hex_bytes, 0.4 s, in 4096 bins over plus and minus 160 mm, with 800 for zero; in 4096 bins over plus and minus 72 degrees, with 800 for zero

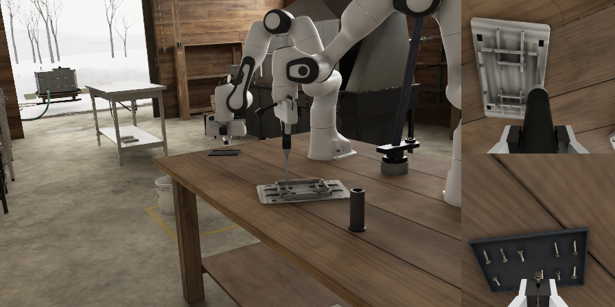R -49 468 2127, 0 100 0, 95 0 -32, 2. L 178 307 1546, -1 100 -1, -12 1 99, 31. Camera 523, -2 24 97, 100 6 0

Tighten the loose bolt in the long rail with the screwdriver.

800800800800800800FFF80280283B800800800FEE
